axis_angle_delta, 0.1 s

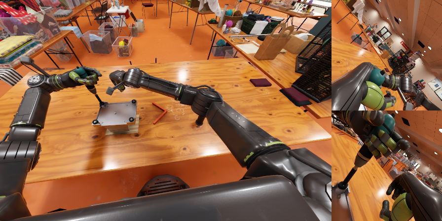R 613 192 203, 32 27 -91, 69 59 42, 5, tips 17 33 106, 18 62 108, 6 44 74, -10 40 66, -21 39 60. L 530 235 327, -51 -86 0, -86 50 -2, 21, tips 15 -22 125, 15 -71 125, 7 -44 74, -9 -37 71, -22 -33 68. Base. Head -8 52. Camera 99 -7 610, 61 -9 -79, -14 -99 0

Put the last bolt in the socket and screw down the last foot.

right position: 0.0 0.0 0.0; gripper: 0.5; thumb: 0.0 0.0 0.0; index: 0.0 0.0 0.0; middle: 0.0 0.0 0.0; ring: 0.0 0.0 0.0; little: 0.0 0.0 0.0
left position: 0.1 0.0 -0.2; rotation: 0.88 -0.47 -0.01 0.3; gripper: 2.0; thumb: 0.0 -0.1 0.0; index: 0.0 0.0 0.0; middle: 0.0 0.0 -0.2; ring: -0.1 -0.5 -1.1; little: -0.1 -0.8 -1.7
base: 0.0 0.0 0.0
